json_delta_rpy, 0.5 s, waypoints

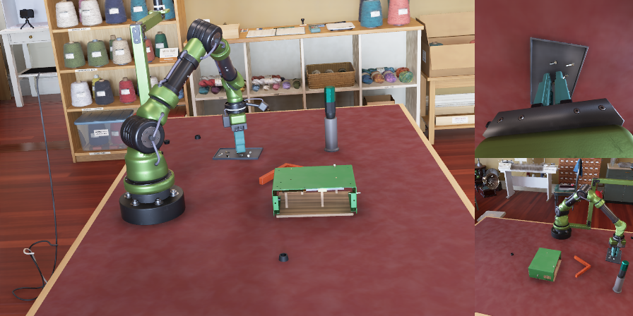R 208 411 24, 3 1 -100, 18 -98 0, 11. Camera 380 -1506 680, -9 94 -34, 99 7 -8

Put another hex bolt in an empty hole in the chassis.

{"arm": {"position": {"x": 0.3, "y": 0.1, "z": -9.2}, "rotation": {"roll": 0.0, "pitch": 0.0, "yaw": 0.5}}}
